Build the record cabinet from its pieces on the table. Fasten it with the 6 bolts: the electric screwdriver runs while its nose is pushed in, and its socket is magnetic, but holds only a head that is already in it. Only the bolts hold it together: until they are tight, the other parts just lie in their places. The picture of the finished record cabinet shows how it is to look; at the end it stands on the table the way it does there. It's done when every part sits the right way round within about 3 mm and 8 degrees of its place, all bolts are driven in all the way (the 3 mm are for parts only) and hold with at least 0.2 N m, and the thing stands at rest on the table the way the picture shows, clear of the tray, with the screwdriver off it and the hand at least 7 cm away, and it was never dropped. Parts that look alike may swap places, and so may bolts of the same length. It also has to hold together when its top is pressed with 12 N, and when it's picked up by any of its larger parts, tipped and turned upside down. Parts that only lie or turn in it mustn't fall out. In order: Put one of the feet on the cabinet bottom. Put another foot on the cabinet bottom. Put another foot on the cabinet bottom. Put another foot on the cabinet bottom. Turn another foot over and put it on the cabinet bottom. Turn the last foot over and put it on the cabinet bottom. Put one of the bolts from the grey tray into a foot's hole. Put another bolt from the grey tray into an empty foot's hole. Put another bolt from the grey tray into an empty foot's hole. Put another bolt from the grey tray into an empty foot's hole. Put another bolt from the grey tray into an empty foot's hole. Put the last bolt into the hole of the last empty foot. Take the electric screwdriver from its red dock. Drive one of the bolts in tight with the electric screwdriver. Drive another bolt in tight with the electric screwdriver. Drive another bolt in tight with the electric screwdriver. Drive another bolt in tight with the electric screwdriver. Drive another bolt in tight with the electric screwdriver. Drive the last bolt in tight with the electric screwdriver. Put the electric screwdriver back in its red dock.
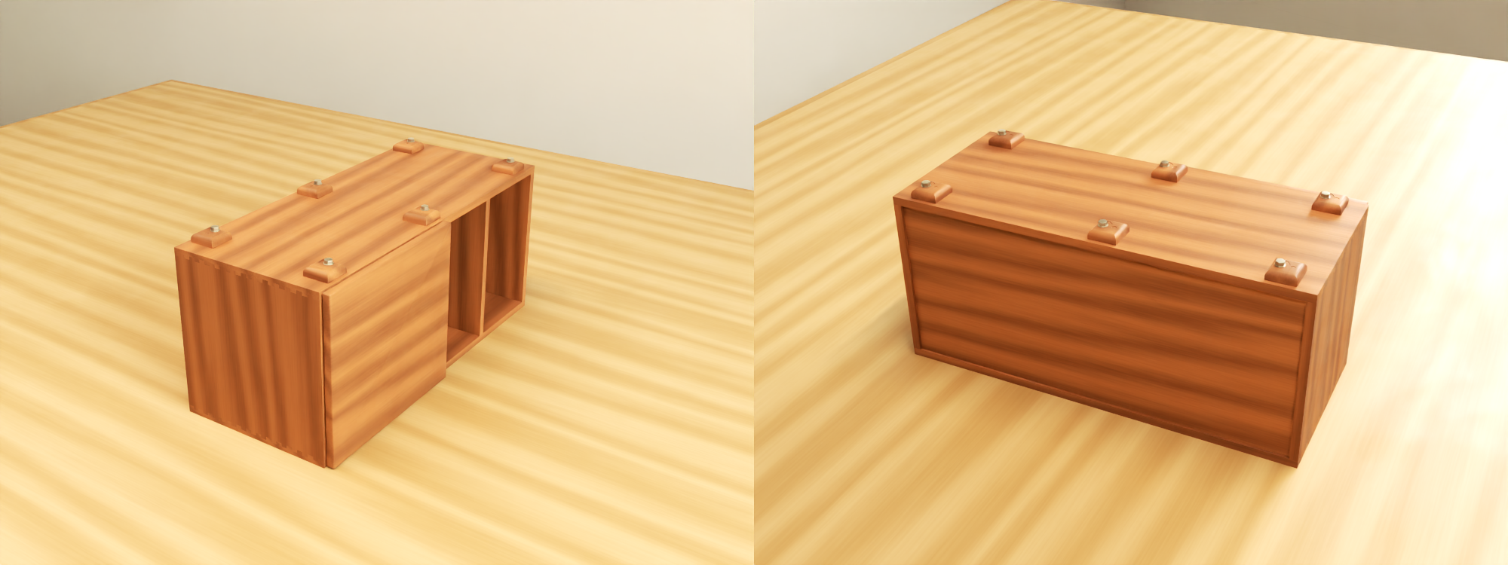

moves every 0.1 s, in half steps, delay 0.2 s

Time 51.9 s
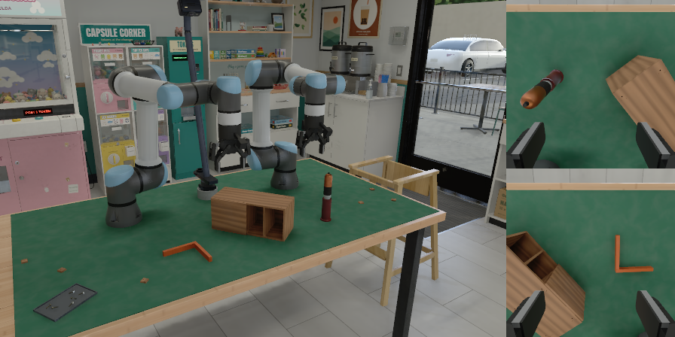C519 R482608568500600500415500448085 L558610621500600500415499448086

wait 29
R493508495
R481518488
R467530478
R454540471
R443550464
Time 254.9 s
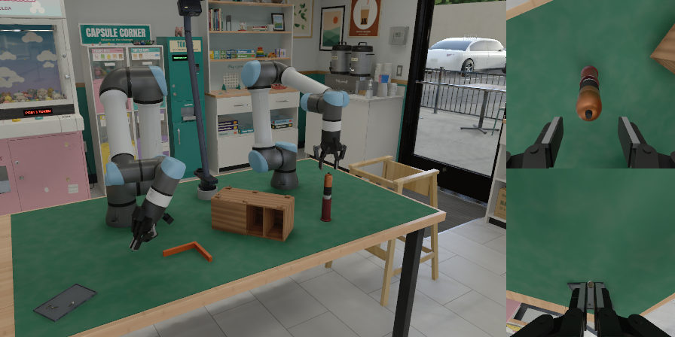C519 R408661535456588481569519431006 L579630641500600500402500480055

R583476565527490482500
R581476566527490482500
R585474569526490481500
R583476565524490482500
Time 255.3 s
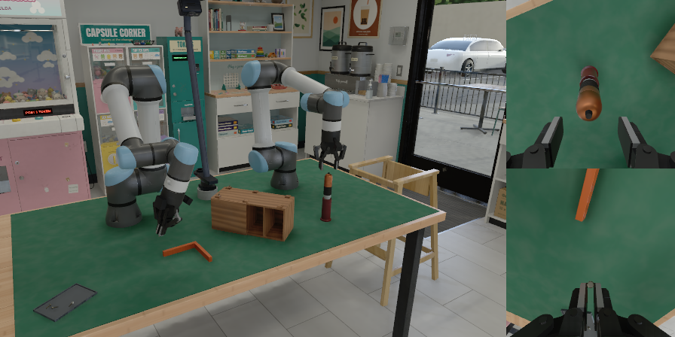C519 R426655550468595495577523440006 L579630641500600500402500480055

R584476567526490481500
R587478568525490479500
R587480568525490479500
R588480570525490479500
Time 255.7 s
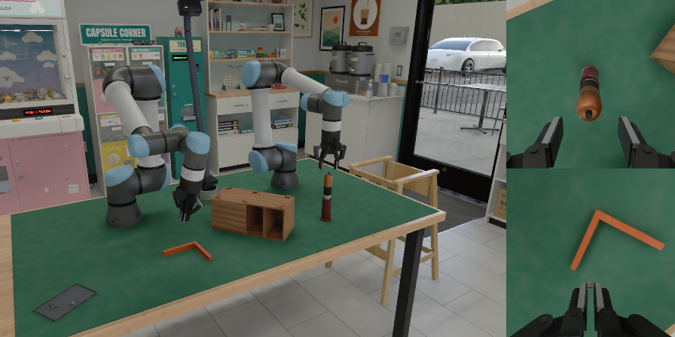C519 R444650565480597510584522451006 L579630641500600500402500480055

R586482566522490478500
R586482566521490476500
R584484567524490477500
R584486567524490477500
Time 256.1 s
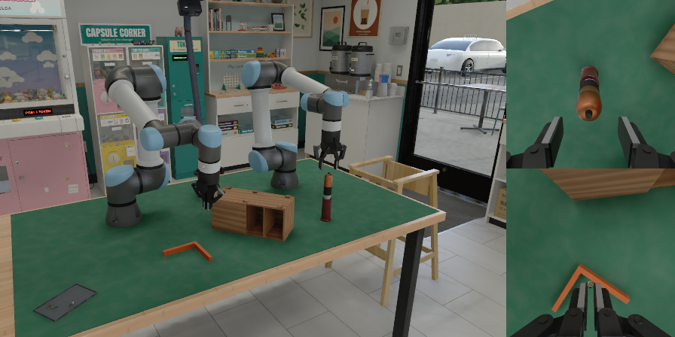C519 R463645579493597524591517461006 L579630641500600500402500480055

R586490566521490476500
R580492560518490476500
R573496555518492478500
R560504544515494482500
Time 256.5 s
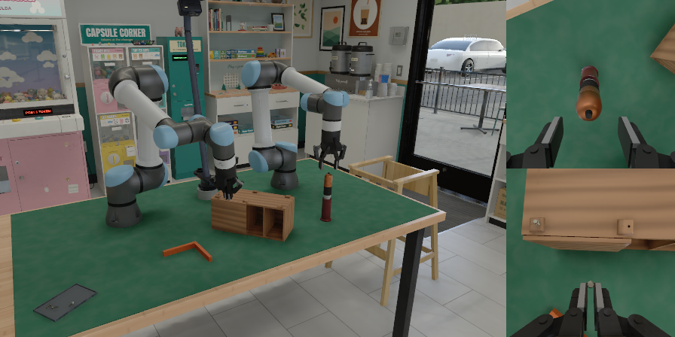C519 R480642594505592538595507471006 L579630641500600500402500480055

R544516533512496484500
R525520520507498489500
R510522506
R503516498
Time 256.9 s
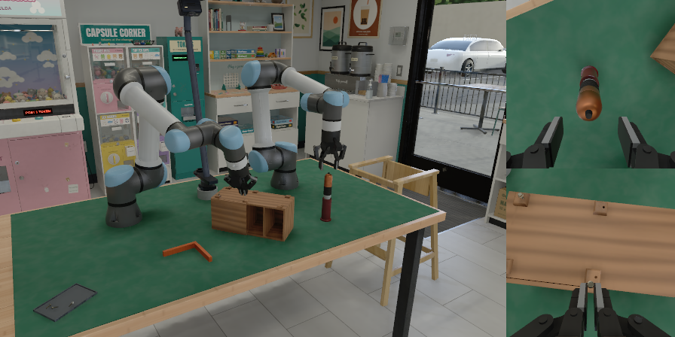C519 R493643604513587548597498476006 L579630641500600500402500480055

R501508497
hold
R500500500
hold
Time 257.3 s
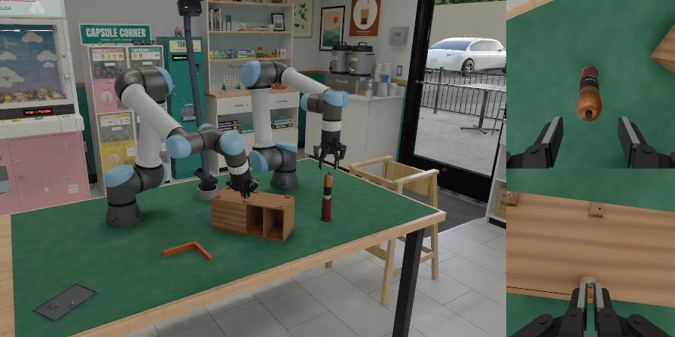C519 R494646605515586549597496476006 L579630641500600500402500480055

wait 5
R500504500501500497500
R500506500500500496500
R500506500
R502504499
